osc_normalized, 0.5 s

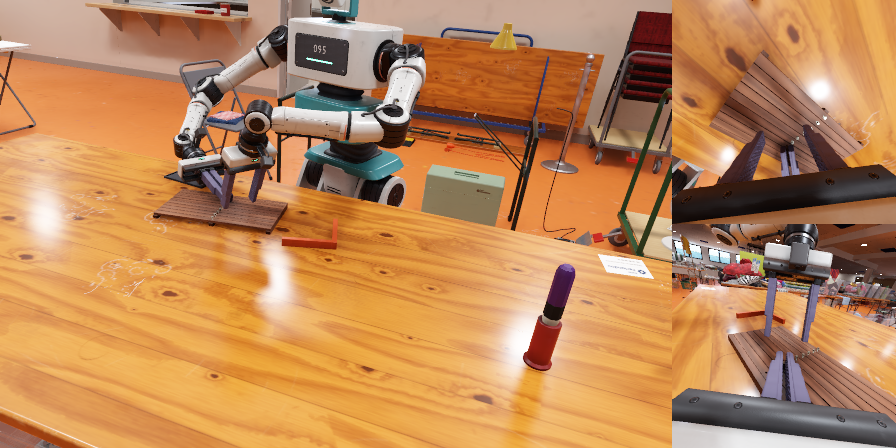R 493 -8 32, 17 94 -28, 98 -17 0, 6. L 506 60 51, -6 -37 -93, 99 -17 0, 71. Base. Camera 1262 975 570, -71 -55 -44, -64 77 7

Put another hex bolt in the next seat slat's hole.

[-0.005, 0.004, 0.006, 0.000, 0.000, 0.000, 0.67, 0.000, 0.000, 0.000, 0.000, 0.000, 0.000, -0.11, 0.000, 0.000, 0.000]
